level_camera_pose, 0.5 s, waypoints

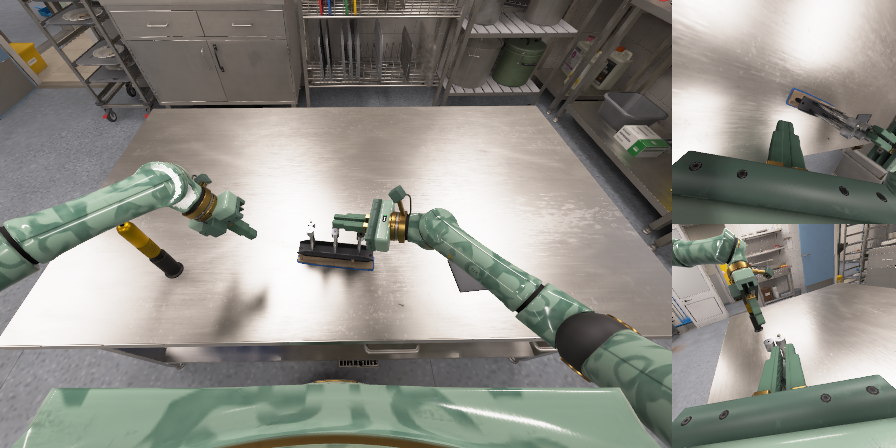R 7 497 357, -95 20 25, 25 0 97, 6. L -203 528 343, 50 86 5, 86 -50 9, 0. Base. Head 0 55. Camera 1430, 0 82 57, 100 0 0
R502624339405520525525500597006 L449632336550586505586450509000 B500500500 E500500

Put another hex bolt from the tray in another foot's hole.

R502625339405520525525500597021 L449632336551586505585449509000
